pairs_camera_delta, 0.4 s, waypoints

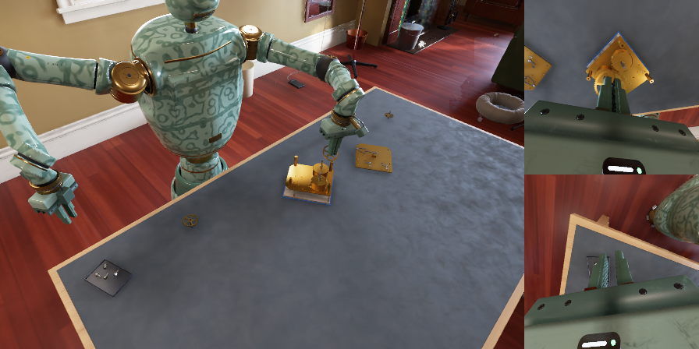R -545 119 922, 0 74 68, 23 -66 71, 14. L 234 -78 1080, -7 73 69, -94 19 -29, 3. Base. Camera 866, 0 -74 -68

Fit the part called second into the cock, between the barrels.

R: position x=+0 y=+0 z=+0 rotation rx=-0.3 ry=-0.5 rz=+0.0 | L: position x=+6 y=+13 z=+24 rotation rx=-24.4 ry=+6.8 rz=-0.9 grip=-3
